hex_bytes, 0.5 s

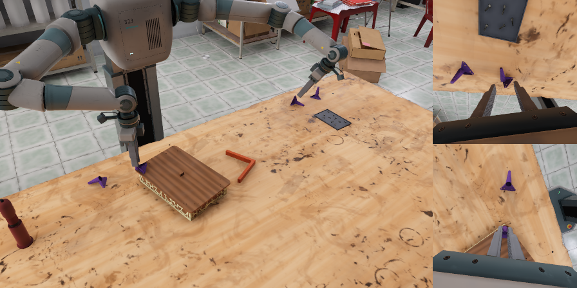R -295 824 953, -1 100 -1, -3 1 100, 14. L 423 844 1492, -38 88 27, -59 -1 -81, 50. Base. Camera 1684, 0 62 79, 100 0 0

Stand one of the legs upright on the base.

7FD80C819800800800FF78008008008008008009B1800800800
